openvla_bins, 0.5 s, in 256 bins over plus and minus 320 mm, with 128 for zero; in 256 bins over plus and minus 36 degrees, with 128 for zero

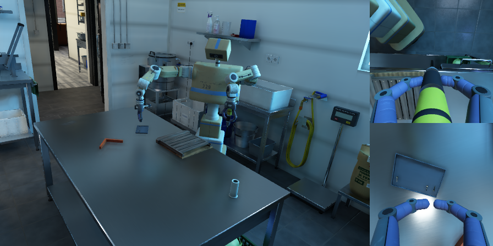R -352 -13 2138, -6 93 37, 33 36 -87, 6, tips 0 -11 130, 0 11 130. L 310 -17 1951, -6 92 38, 67 32 -67, 25, tips 0 22 130, 0 -20 131. Base. Camera 894, 7 -93 -37

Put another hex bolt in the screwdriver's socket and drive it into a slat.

122 147 140 107 139 126 12 128 128 128 128 128 128 101 121 140 126 151 181 20 128 128 128 128 128 128 128 128 128
